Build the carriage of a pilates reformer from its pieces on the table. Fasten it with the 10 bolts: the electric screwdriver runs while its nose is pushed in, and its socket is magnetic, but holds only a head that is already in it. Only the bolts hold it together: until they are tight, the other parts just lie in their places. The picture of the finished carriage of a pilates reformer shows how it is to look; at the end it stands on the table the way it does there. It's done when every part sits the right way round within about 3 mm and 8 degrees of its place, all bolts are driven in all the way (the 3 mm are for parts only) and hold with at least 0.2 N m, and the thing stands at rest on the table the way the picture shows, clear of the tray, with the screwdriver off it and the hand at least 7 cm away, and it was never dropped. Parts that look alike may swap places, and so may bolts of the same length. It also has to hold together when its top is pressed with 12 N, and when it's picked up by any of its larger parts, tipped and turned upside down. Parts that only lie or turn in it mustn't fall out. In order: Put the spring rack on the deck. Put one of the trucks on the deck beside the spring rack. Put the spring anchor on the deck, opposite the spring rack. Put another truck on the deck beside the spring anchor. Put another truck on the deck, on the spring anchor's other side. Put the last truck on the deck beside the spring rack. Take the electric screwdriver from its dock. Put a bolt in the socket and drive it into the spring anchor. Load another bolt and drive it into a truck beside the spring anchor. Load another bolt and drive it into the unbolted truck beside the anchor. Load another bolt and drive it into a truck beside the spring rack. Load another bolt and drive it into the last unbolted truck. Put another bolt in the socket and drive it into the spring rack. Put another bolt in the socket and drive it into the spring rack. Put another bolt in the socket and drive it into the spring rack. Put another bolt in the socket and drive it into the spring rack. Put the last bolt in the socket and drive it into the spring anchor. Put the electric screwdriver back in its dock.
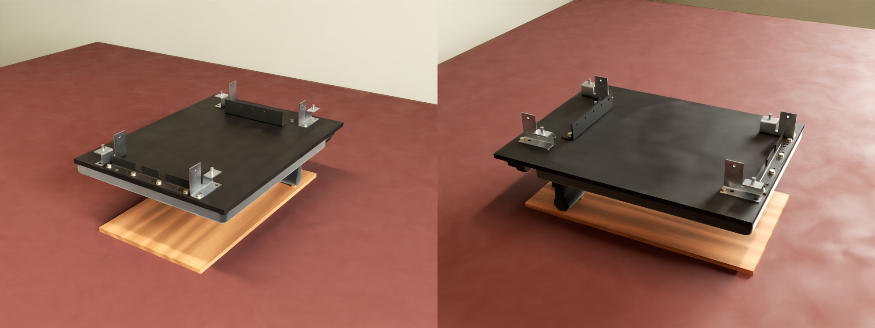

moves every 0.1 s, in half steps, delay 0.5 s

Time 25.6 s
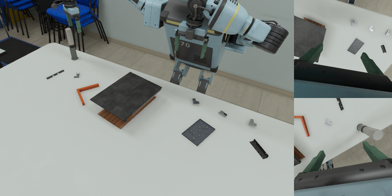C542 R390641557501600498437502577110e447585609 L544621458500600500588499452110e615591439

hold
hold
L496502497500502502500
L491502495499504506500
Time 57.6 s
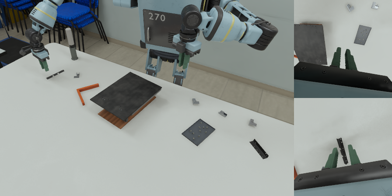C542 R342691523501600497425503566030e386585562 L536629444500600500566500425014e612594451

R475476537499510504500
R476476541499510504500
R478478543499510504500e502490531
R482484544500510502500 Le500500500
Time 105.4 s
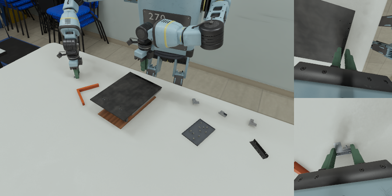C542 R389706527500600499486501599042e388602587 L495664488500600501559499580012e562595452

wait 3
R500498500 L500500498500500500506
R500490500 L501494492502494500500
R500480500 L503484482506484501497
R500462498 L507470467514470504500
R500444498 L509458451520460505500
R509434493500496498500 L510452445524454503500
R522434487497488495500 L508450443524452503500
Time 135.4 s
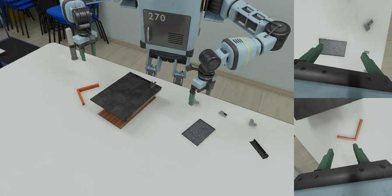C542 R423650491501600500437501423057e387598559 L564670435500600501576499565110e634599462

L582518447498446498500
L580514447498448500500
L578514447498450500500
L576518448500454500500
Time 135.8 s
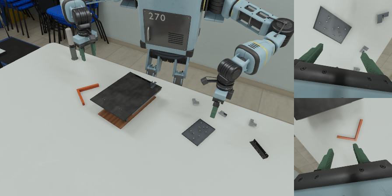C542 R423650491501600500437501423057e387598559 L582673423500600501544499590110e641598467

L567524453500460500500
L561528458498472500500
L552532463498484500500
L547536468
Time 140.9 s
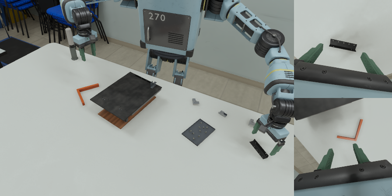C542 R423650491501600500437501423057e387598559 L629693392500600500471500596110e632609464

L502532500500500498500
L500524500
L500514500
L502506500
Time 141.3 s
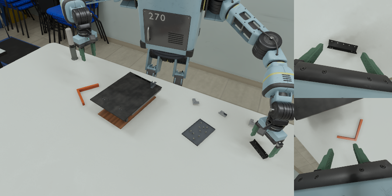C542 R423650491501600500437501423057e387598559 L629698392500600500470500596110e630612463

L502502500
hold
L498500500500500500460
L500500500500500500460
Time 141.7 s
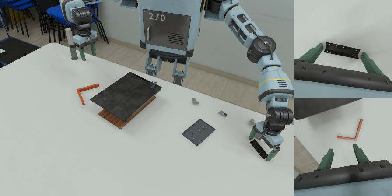C542 R423650491501600500437501423057e387598559 L630704393501600500471500596110e625616462

L500500500500500500460
L500500500500500500460
L500500500500500500490
L500500500500500500490
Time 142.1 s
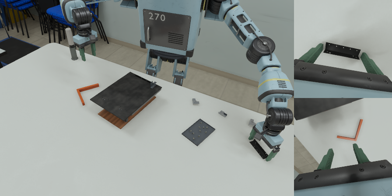C542 R423650491501600500437501423057e387598559 L630705393501600500471500596110e624617462

L500500500500500500490
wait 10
R504500499500498500460 L500498500
R513496494498494498460 L500488500
R528492488496488497464 L500476498
R550484479493480495500 L502456498
R569480471489470490500e508500461 L498442500502500502500
R582476465487464490500 L489434506504504503500e536454505
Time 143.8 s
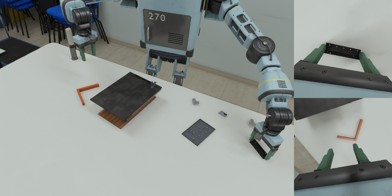C542 R423650491501600500437501423057e387598559 L630705393501600500471500596097e624617462

R588474462485462490500 L472438512508508503500
R590470462483460490500 L451442519511514508500
R592474463483460492500 L433456529517520510500
R593476461481462493500 L423460531518524513500
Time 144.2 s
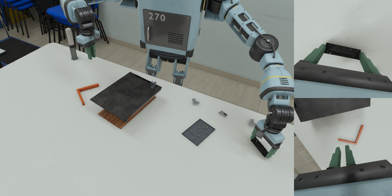C542 R429648488503600498444500417014e388599556 L630700392501600500471501596097e629613463

R593478457481462493500 L412462534518526515500
R593476457481462493500 L408464537518528517500
R591472460479462495500 L410464538518526519500
R584476466479466495500 L410462538520526519500
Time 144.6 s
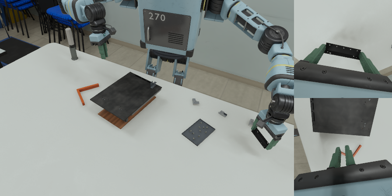C542 R448642480513599489470493405014e392600544 L624686395498600505477495597097e635605464

R578478467480470497500e533496452 L410462538518526519500
R580478465478468497500 L410462538517526521500
R586478462476466499500 L414462536515524522500
R584482464478468499500 L421464533513522522500
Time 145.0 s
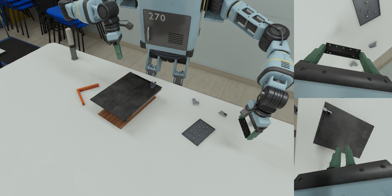C542 R468637471522596480498480402014e399601530 L605678402490598519497481598097e633602463

R578488465480472499500 L427466532513520520500
R561504468484480500500 L421466531513522522500e468498483
R546520474490488499500 L414464534513522524500
R531532480 L410462536515522524500
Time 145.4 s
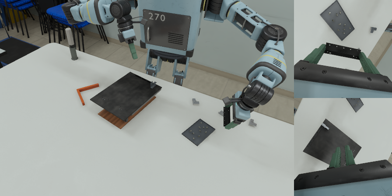C542 R487631463530591472522464409014e407601518 L586670411481592535520469593097e629602460

R520534485498498500500 L408462535514522526500
R512526490 L410462536512520528500
R505516493 L412462536512518530500
R503508496 L414460536512518530500
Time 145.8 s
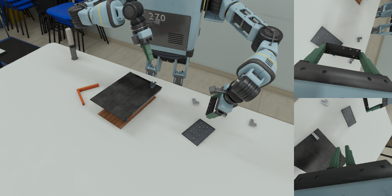C542 R504630455537586466540452422014e417602508 L568662418474584547541465584097e623602457

L414460536510518530500
L414462536510516530500
L418468537510514528500
L430480538509512523500e462510497
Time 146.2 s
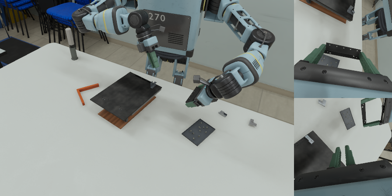C542 R509636451538586465542450424014e421606506 L548654426467573560560467573097e614604453

L442492538506508517500
L458508536503504510500
L473518534
L484518526
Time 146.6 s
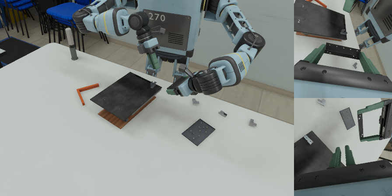C542 R509637451538586465542450424014e422606506 L529645434461560570576478561097e603607452

L490512517
L495506507
hold
hold
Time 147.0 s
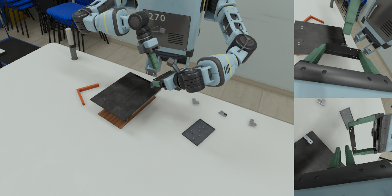C542 R509637451538586465542450424014e421606506 L516643442459551576582486555097e597610451

hold
hold
hold
hold
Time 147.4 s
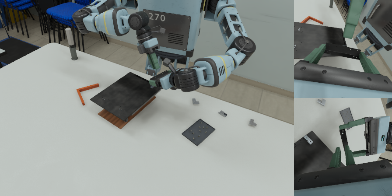C542 R509637451538586465542450424014e421606506 L513646446459551576582486555097e597612452

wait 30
R502506498
R505512495500500498500
R507520493
R509524491500502498500
R509524491500502498500
R509524491500500498500
R509522493
R509516495
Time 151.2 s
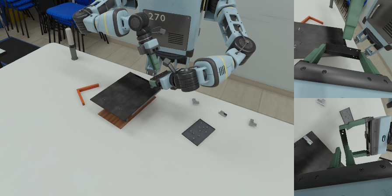C542 R510638450538585465542450424014e422607506 L513646446459551576582486555097e597612452

R505508497
R502506498
hold
hold
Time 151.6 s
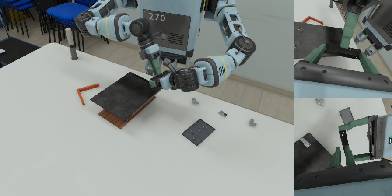C542 R512644448539585465541450424014e424610506 L513646446459551576582486555097e597612452

R500500500500500500486
hold
hold
hold
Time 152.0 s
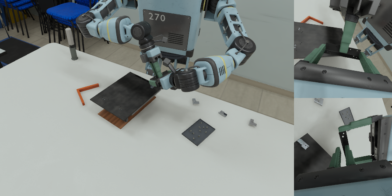C542 R513646447540585465541450424014e425612505 L513646446459551576582486555097e597612452

hold
hold
hold
hold
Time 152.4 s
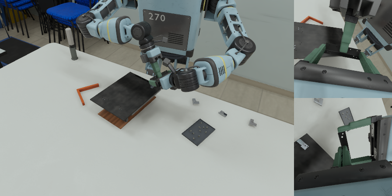C542 R513646447540585465540449424000e425612505 L513646447459551576583486555097e597612452

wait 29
L500498498500500500514
hold
hold
hold
hold
hold
hold
hold
hold
hold
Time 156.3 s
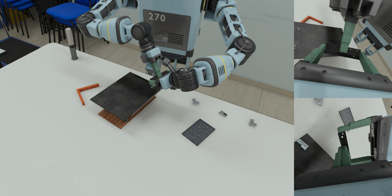C542 R513646447540585465540449424000e425612505 L513646447459551576583486554097e597612452

hold
L502500498
R500498500 L505494491
R498494502 L511486481
R495484505 L520482475500498498500
R489470508 L531482468499496492500
R478464511502504500500 L544492472497490481460
R468466512508510499500 L557510484496482469460
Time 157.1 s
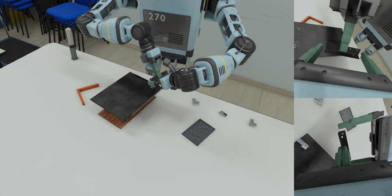C542 R513646447540585465541450424000e425612505 L514646446459551576583486555110e597612452

R458482508516518500500 L569528496494474459460
R451500501520528501500 L582540506491466450463
R438522493526538504500 L583546510489462448500
R425538485534548505500 L577546509490464454500
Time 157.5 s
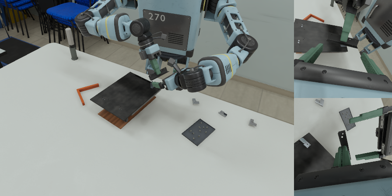C542 R511642449539585465540450424000e424610506 L519642440459553574580482557110e598609451

R416548480536556505500 L576544509488462456500
R412554481535558509500 L581546510486456456500e568474530
R413552484533560511500 L587546511484452455500
R415548486528560514500 L591546511484450457500
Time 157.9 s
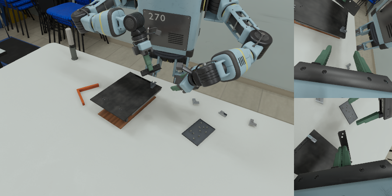C542 R501639450534589470526460412000e419607508 L535649440465570562556463574058e612605453

R419550486524558516500 L591548513481446461500
R427550488520554515500 L589548511479444465500
R441554490516542512500 L586548508476444468500
R460556494511528510500 L584546508476444472500
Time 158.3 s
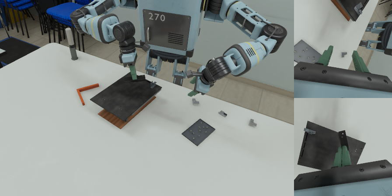C542 R482650446519597484487486402000e418607509 L553659442474586545516458589056e628601459

R478554497505516507500 L582544508477448477500
R492550499 L576546509480458481500
R496542499500502502500 L564546507486470488500
R498528498 L552544505491482493500
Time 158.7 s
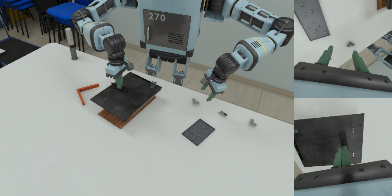C542 R465661443504600497448500415000e419608509 L573669445486597522468474591056e643598469

R498514498 L544544504
R500506500 L536546503498498500500
L530540502
L522528503
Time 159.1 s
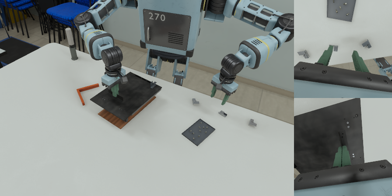C542 R461673443500600501439501421000e421613509 L590680447498600503435496576056e653597479

L512514502
L504506501
hold
hold
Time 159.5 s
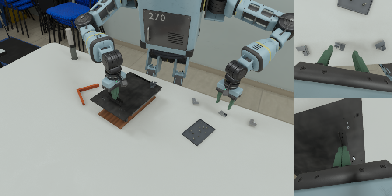C542 R461676443500600501439500421000e422614509 L599689447500600500431500572056e656598484

hold
hold
hold
hold
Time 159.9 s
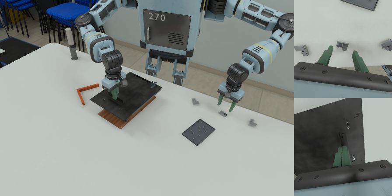C542 R461676443500600501439500421000e422614509 L601692448499600500431500572056e657599485

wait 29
R500502500
R498506500
R496510499
R496512497498500500500
R498512498
R498512500
R500510500
R500506500
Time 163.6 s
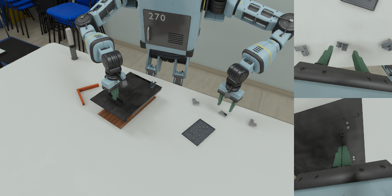C542 R460677443500600501439500421000e422615509 L601692448499600500431500572056e657599485

hold
R500506498
hold
hold
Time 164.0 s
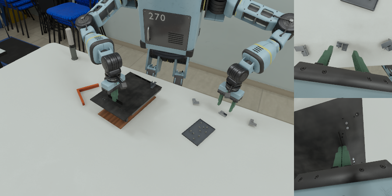C542 R460679442500600500439500421000e422616509 L601692448499600500431500572056e657599485

R500506500500500500500
hold
hold
hold
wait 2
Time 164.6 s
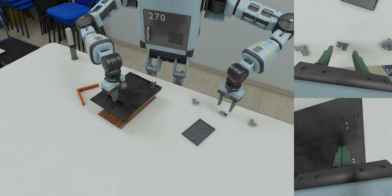C542 R460680442500600499439500421000e422616509 L601692448500600500431500572056e657599484

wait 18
R500504502
R502504502
R503504505
hold
R501504504
hold
hold
R500502500
hold
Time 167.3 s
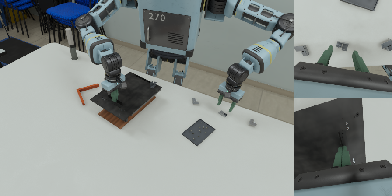C542 R460680442500600499439499421000e422616510 L601692448499600500431500572056e657599484

hold
hold
hold
hold
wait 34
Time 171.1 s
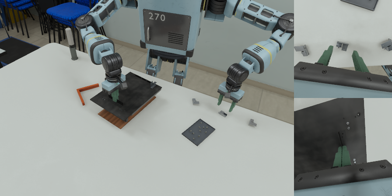C542 R460680443500600499439500421000e422616510 L601692448499600500431500572056e657599485

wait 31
R500502502500500500514
R500502502500500500511 L498508498
R500502500 L498516498
L500528498
L500538498500502500500e486508484
R500498500 L500540498
R500496500 L500536498
R500490500 L502530502
R500482500 L502520500
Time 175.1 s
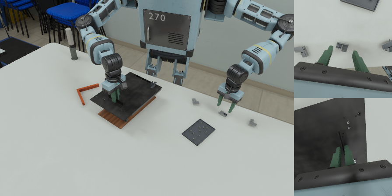C542 R460680443501600499439500421011e422616510 L601694447499600500431500572056e656600484

R500470500 L500510500
R498456502 L500506500500500500460
R500444502 L500502500500500500460
R502442502 L500500502500500500460
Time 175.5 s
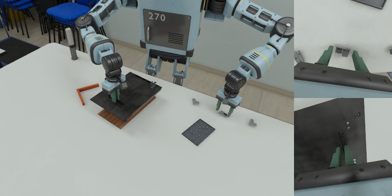C542 R460680443500600499439500421011e422616510 L601702447499600500431500573056e653602481

R502454500 L500502500500500500460
R500470500 L500502500500500500490
R498486500 L500500500500500500490
L500500500500500500490
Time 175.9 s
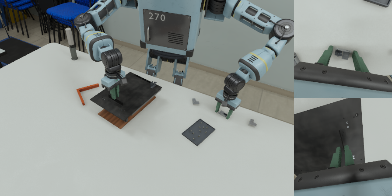C542 R460673443500600499439500421011e421613510 L601705447500600500431500573054e652603480

hold
hold
hold
hold
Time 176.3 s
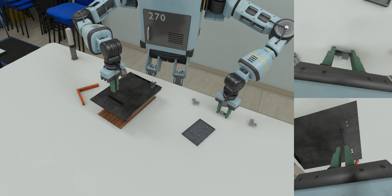C542 R460663443500600499439499421011e419609509 L601705447500600500431500573042e652603480

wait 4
R506498503500496500503 L500496500
R513492506496490497500 L498488500
R524484514492482497500 L498472500
R535480521490474497500 L500454500
R548472529484464496500 L498440502502498500500
R561462537481454493500 L487434504506492503500
R571456542477446495500 L469434506511482508500
